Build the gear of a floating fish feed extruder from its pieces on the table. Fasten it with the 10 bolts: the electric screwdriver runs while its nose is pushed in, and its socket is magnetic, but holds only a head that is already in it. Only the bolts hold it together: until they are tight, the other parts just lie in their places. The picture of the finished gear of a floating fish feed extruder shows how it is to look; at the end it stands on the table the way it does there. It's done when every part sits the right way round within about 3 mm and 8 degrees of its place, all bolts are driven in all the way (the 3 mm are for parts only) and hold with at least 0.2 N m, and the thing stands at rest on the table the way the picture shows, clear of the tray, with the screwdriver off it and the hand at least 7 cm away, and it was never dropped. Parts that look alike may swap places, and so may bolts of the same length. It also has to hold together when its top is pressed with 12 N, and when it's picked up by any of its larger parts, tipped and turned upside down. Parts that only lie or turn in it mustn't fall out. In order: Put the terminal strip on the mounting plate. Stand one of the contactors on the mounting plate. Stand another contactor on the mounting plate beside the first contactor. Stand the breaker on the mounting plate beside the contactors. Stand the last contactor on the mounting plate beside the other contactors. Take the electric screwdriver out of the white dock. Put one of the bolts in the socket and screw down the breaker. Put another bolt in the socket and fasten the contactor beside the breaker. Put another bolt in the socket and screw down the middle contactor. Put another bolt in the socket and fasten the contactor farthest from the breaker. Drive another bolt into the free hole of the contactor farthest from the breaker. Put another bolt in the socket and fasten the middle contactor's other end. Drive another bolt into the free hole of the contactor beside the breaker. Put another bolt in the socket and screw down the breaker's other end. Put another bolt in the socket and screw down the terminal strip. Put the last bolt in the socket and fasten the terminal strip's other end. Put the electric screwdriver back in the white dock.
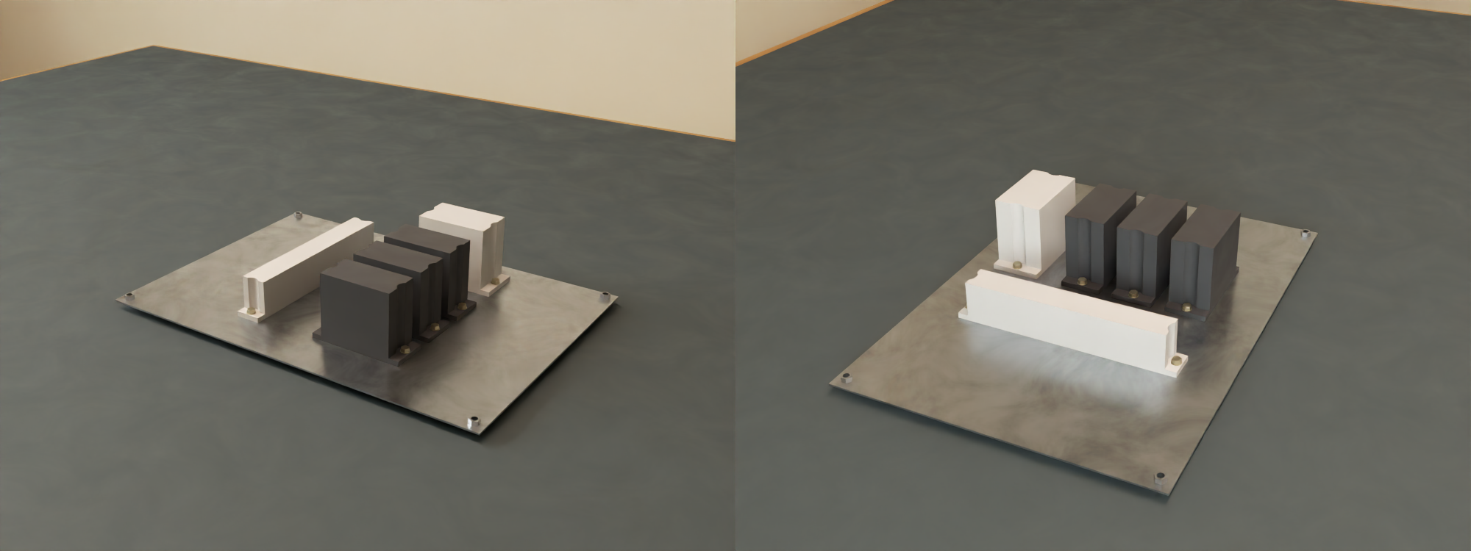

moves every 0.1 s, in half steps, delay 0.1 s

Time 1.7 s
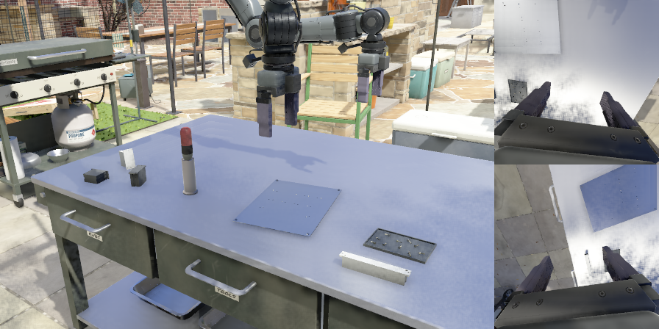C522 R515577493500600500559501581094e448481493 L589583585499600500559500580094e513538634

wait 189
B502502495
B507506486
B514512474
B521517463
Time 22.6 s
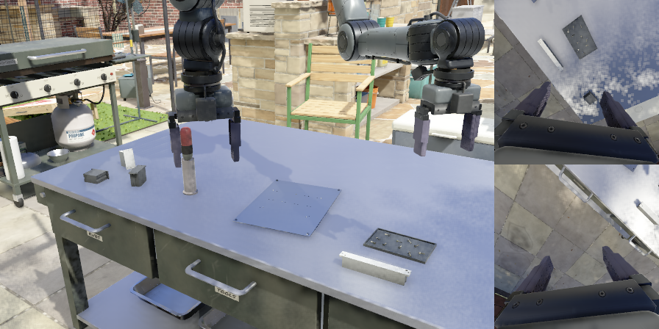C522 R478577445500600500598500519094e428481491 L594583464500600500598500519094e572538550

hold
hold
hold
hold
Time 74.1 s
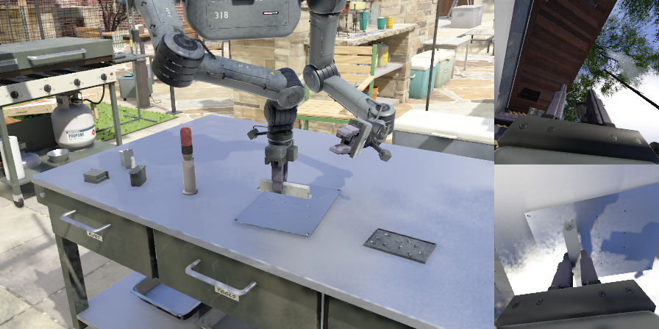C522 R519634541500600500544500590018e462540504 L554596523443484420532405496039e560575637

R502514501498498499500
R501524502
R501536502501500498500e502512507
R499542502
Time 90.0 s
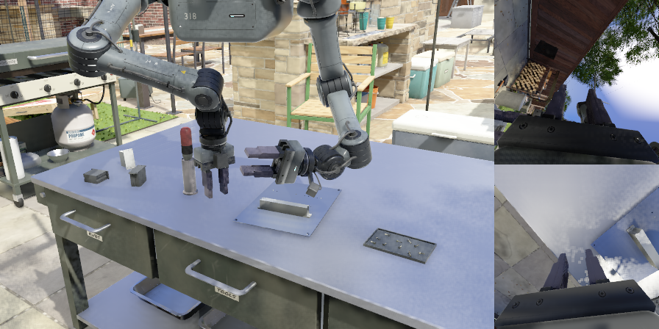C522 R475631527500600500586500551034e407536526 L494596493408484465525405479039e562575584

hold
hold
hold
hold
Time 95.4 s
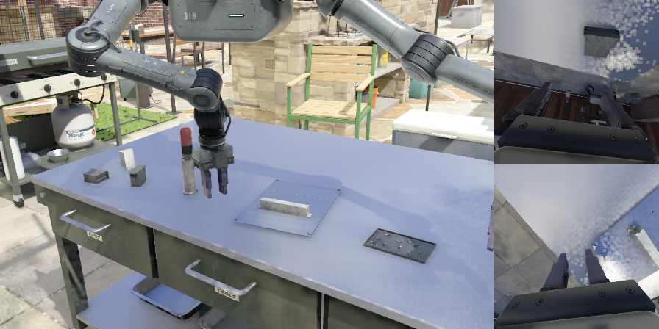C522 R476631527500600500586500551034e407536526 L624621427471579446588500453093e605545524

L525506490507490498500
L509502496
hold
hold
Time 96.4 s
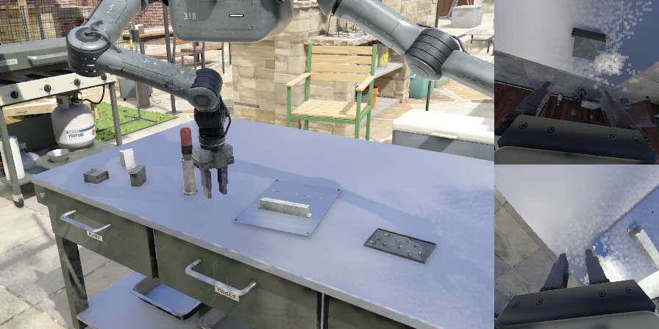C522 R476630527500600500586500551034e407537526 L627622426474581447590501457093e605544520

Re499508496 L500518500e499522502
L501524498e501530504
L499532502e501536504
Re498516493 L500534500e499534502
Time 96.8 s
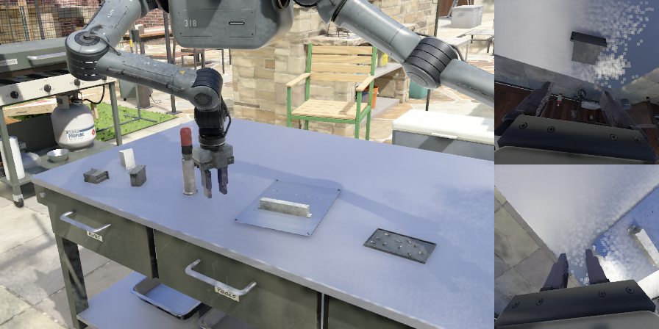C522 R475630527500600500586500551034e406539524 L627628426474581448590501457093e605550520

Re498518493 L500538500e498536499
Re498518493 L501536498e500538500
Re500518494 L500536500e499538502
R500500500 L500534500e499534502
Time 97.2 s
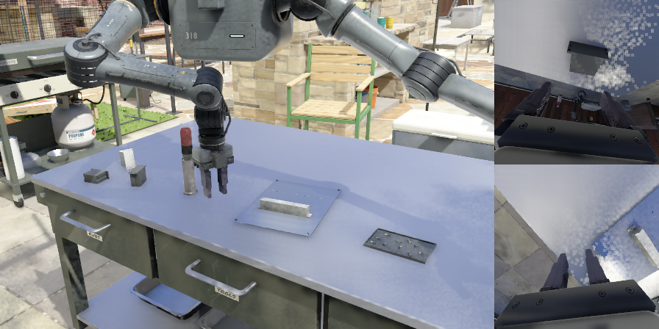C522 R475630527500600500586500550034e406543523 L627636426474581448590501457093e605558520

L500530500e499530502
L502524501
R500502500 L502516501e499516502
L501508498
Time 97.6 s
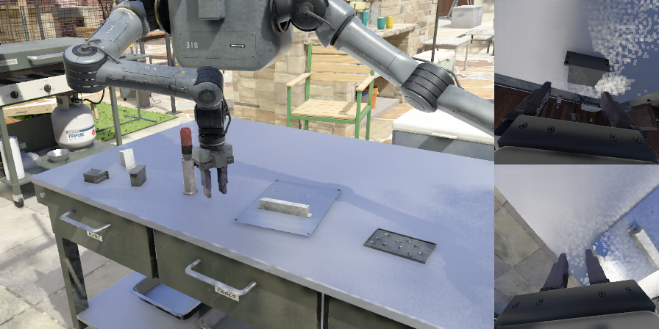C522 R475630527500600500586500551034e406546522 L627641426474581447590500457093e605563520

L499504502500500500500
L500498500
hold
hold
hold
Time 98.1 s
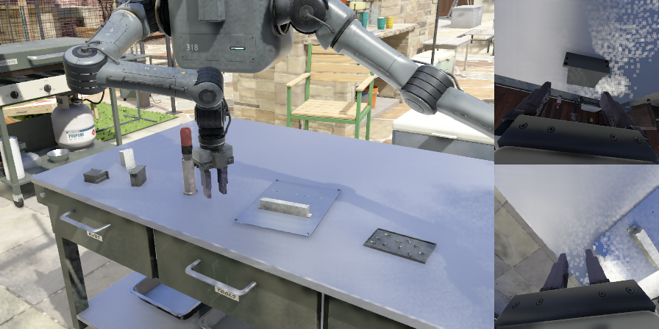C522 R475631527500600500586500551034e406546522 L627642426474581447590501457093e605564520

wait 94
L504506507505500497500
L511514520512500495500
L520518532521500491500
L528524543528500487500
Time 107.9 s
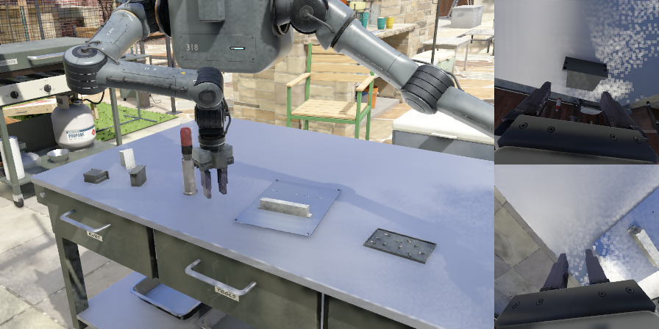C522 R475631527500600500586500551034e406546522 L629644429477585453590501457093e605562519

L525524540526500486500
L517522529521500491500
L508522519512500495500
L501518502505500497500
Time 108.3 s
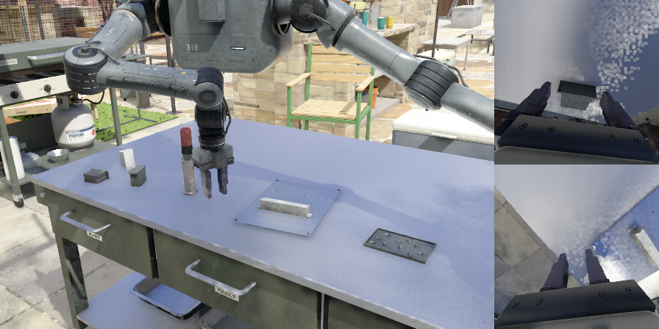C522 R475631527500600500586500551034e406546522 L634649436484594468590501457093e605560515

L498514499
L499504498
hold
L500500500500500500463
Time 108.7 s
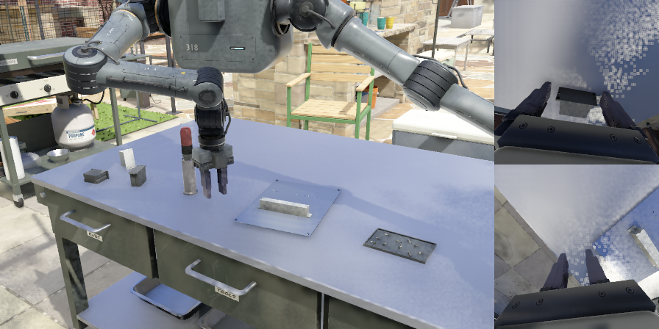C522 R475631527500600500586500551034e406546522 L633651436485594470590501457093e604560513

hold
hold
hold
hold
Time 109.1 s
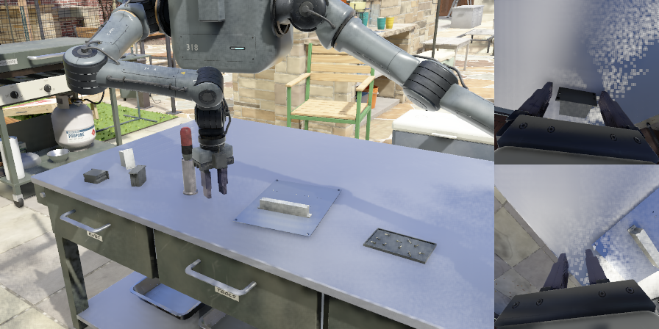C522 R475631527500600500586500551034e406546522 L633651436485594470590501457073e604560513

hold
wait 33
R500500500500500500505 L500498500
R505496495497496497500e501490496 L502486501
R513492491493490494500e500480494 L502468501
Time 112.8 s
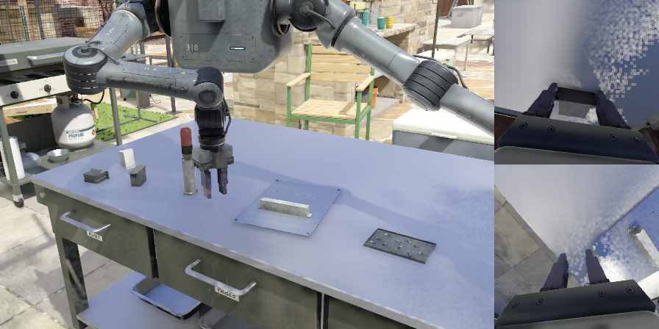C522 R476630526501600499586500552034e406545521 L633650436485594470590501457071e604560514

R520486487488484491500e501468490 L497450503500504500500
R527482482483480487505e499460489 L488442505499508502500
R533476478477474486500 L468444512497516505500
R537472477473470485505 L449446520494526507500
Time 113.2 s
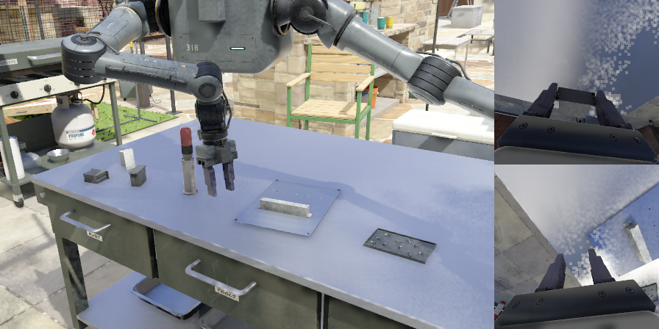C522 R482626522511599487576500564044e405538519 L630638438482593470587501451071e609558522

R540472475471470484500e488486499 L431460534494534509500e527492555
R541470471469470486505 L415472540491542512500e528480557
R541468471468470487500 L408478544488546513500e527476555
R539468471466470487504 L408478544488544513500e526474552
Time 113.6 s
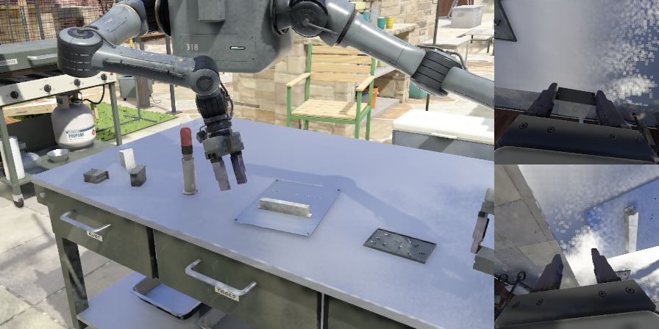C522 R491620517526591469560510580054e404535519 L613631446467590471569502427071e615555535

R539468471466472489500 L406478543486544513500e523474547
R538466473465474491505 L403478545484544514500e511486544
R538466473463474492500 L408478544481542516500
R538468475463474492505 L410480542479542515500
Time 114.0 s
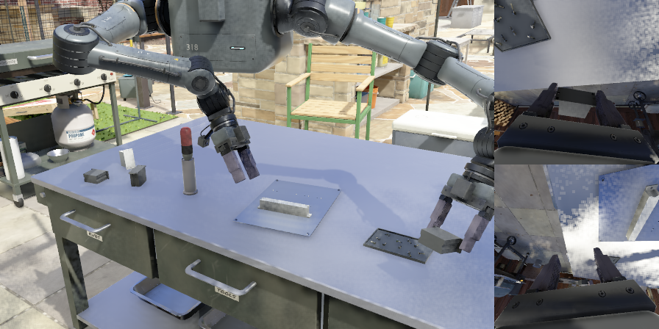C522 R499612510541578453543529585063e401534520 L592626456449583475541498409071e618552545

R537468477462476494500e499476496 L410480542477542515500
R537464477460478496504 L413476539475540516500
R539464477458480495500 L416472538475538516500
R537466477459482498504 L415474540473536516500
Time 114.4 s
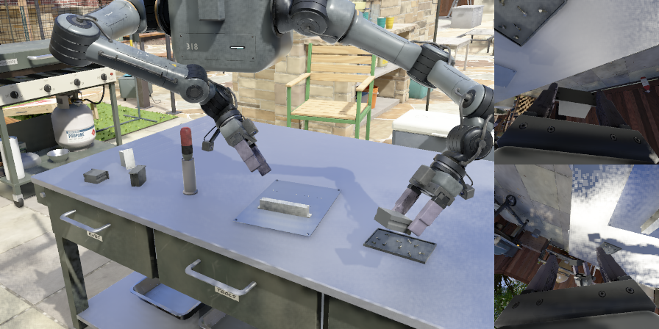C522 R508605505552560440530553579072e404526518 L573621466434572479513483402071e617556552

R533468478463484499500e564444484 L413476541471536515500
R527474482469486498500e559462489 L411476541471534517500e491518527
R520482489478490498500e545484493 L411474541470532519500
R513486491484496500500e536490495 L411474539468532518500e486512521
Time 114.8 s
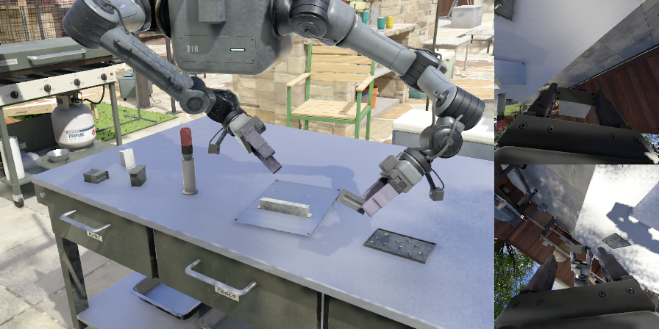C522 R514599501559545433523570567076e416518515 L553615475421559484491462408071e614558558

R509496496490498499500 L413476541466530518500
R504498501496498499504 L414472545466528518500
R500496500500500500500 L418470543468524518500
L426474538471522517500
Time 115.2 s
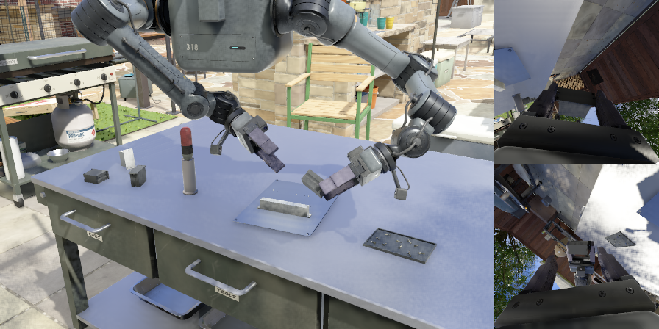C522 R515598501559542432522573564080e419517515 L534610485411544489479438425071e611565564

L445480527476516512500
R500500500500500500497 L467488516485510509500
L483494508493506504500
L495498503498502501500
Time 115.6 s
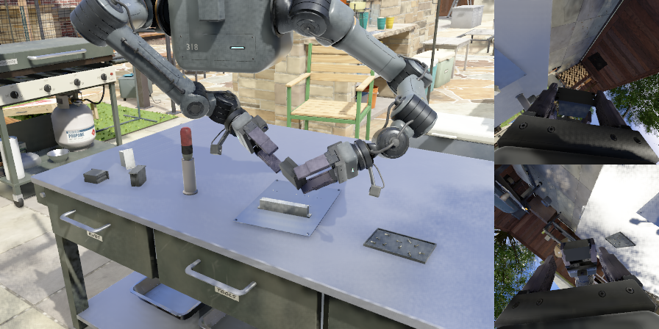C522 R515598501559542432522573564077e419517515 L525607489407536492477427435071e609567565

hold
hold
hold
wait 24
R503502497e494510500
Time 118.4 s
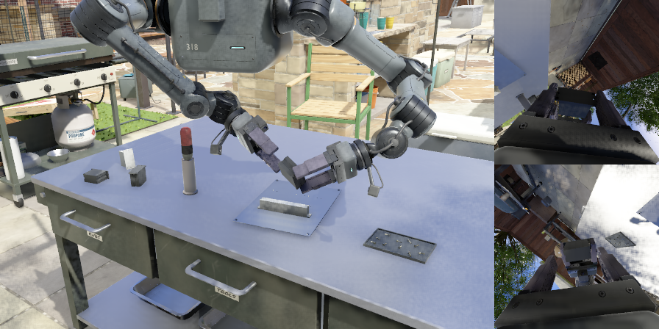C522 R515598501559542432522573564077e419517515 L526607489407536492477427435071e609567565

R510504492e481532501
R518508486e474550504
R521512483502500501500e478556506 Le500498500
R522514481e483552508
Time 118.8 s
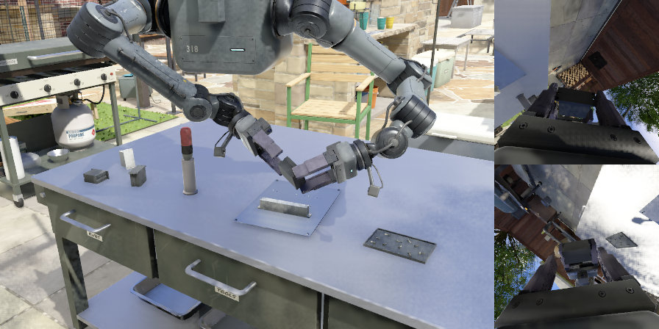C522 R518600498559543432522573565077e414527516 L526607489407536492477427435071e609567566

R520514480e496540507
R514514485 L501502498
R506504493
R501502498
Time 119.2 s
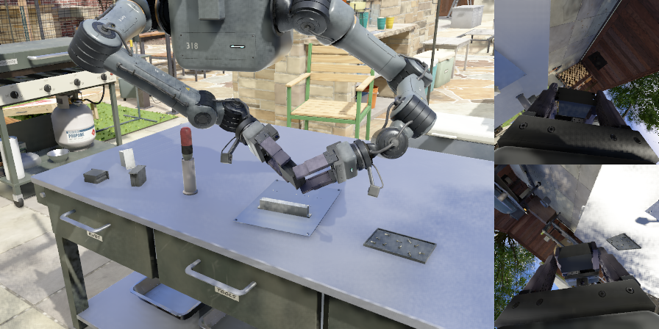C522 R521603495559543432522573565077e414533517 L526607489407536492477427436071e609566565

R500500500
R500500500500500500463
hold
hold
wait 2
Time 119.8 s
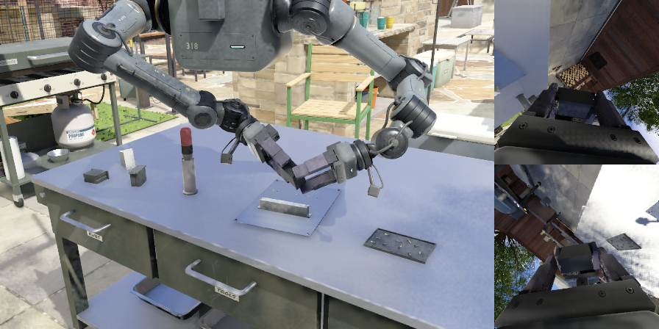C522 R521603495559543432522573565066e414533517 L526607489407536492477427436071e609566565

hold
hold
hold
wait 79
L500498500501500502520
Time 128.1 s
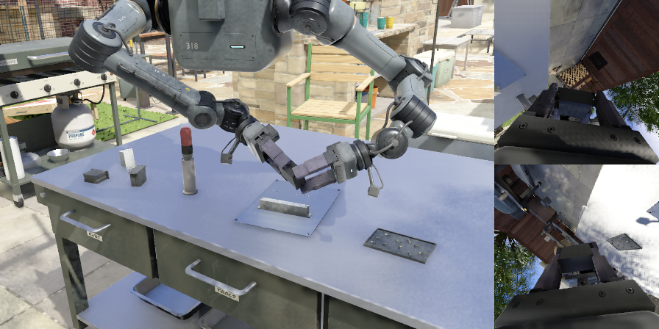C522 R521602495559543432522573565055e414533517 L526607489407537492477427436071e609566565

hold
L500498500500498500500
hold
hold
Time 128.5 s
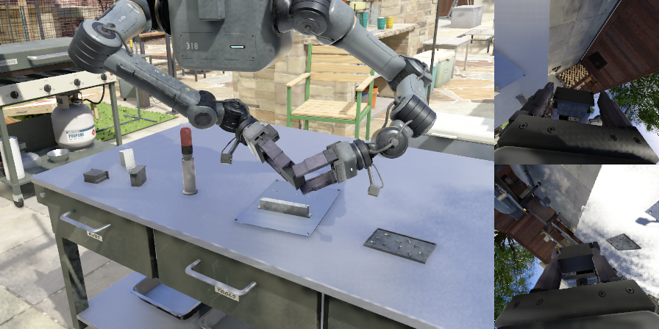C522 R521603495559543432522573565055e414533517 L526607489407536491477427435091e609566566

hold
hold
L508498500
L522494502
L539488502
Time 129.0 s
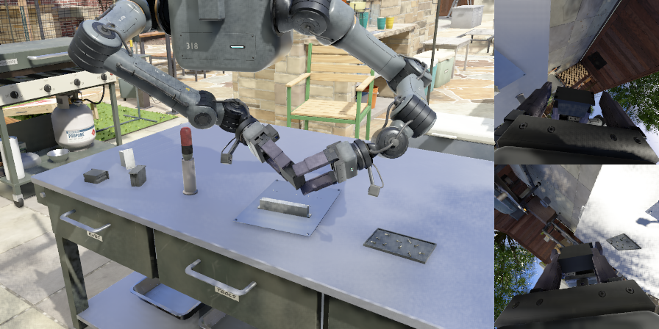C522 R521603495559543432522573565055e414533517 L527606489407536491478427435091e610565566

L553480504
L551480503
L539486502
R494496507e487512503 L520492501
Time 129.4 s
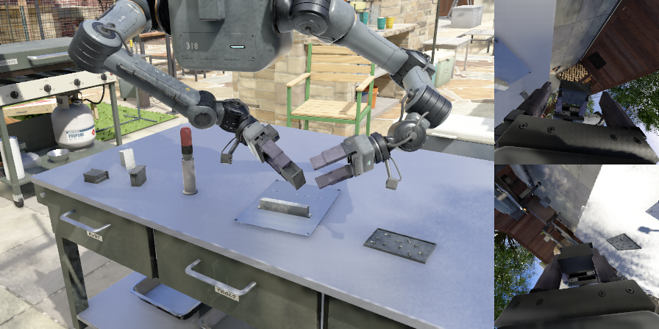C522 R521603495559543432522573565055e414533517 L537602490407536491478427435091e613560569

R485488517e471520507 L506496502
R462488517508504500500
R436490508519508499500 L500500500
R419498493527510499500
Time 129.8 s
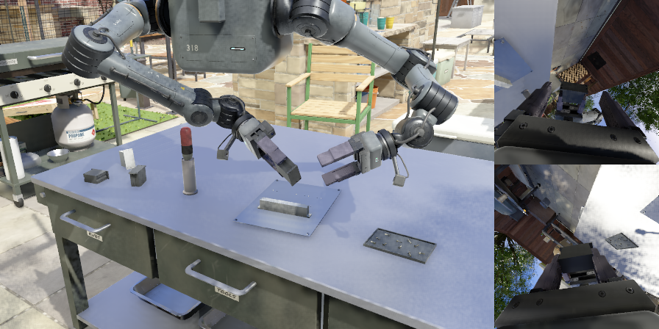C522 R515601498558546433523570568055e401536520 L539602490407536491478427435091e613561569

R412504481533512500500e399506544
R408510474537516501500
R407512467539518502500e438478529
R407514469540522504500
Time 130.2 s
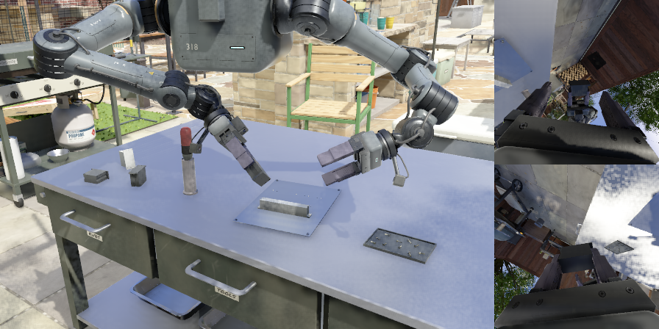C522 R495602494551563441531550581055e382536529 L539602490407536491478427435091e613560569

R405514475544526507500
R414520496545530508500e487464503 L500500500
R432524523547534508500
R458530551549538511500
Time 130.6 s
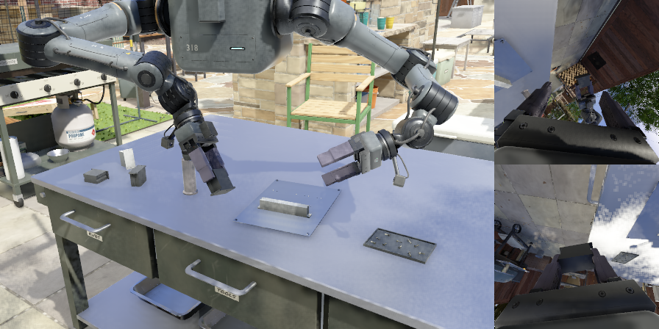C522 R476606491537582456547524585055e378529530 L539602490407536491478427435091e613561569

R485538573546538514500
R507540584537534516500e573488457
R522538589531530514500
R528534588527528513500e587500461
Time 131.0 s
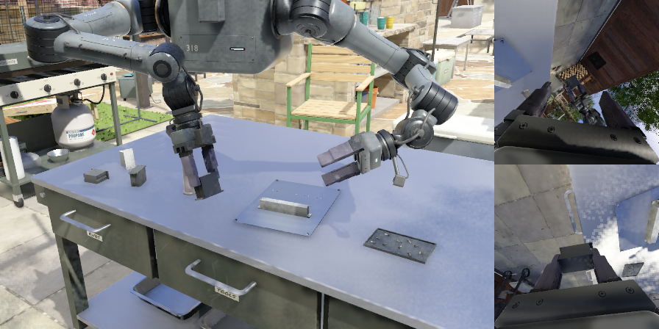C522 R473613507519595476568505574055e391528523 L539601490407536491478427435091e613560569

R532530591526528513500e599482462 Le501504498
R531526587523526514500e599480468
R533526577521524514500 Le501494496
R527522563517520513500e573512490 Le501492496
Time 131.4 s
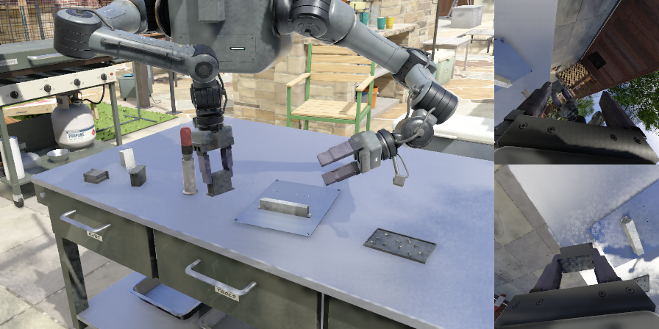C522 R480620526506600492581500558055e412527516 L539602490407536491478427435091e613562569

R519510544512514509500e555488494
R508508523 Le499496498
R502504509502502501500e511494499
hold
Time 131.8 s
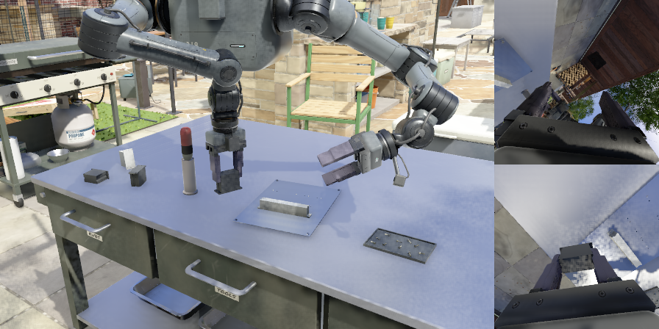C522 R484623535500600499586501551055e420526515 L539602490407536491478427435091e613560569

hold
hold
hold
hold
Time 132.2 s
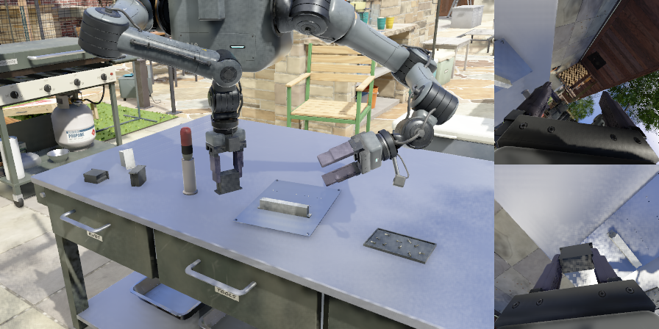C522 R483623535500600499586501551055e420525515 L539602490407536491478427435091e613559569

B499500502
B497502510
B493504524
B489506538
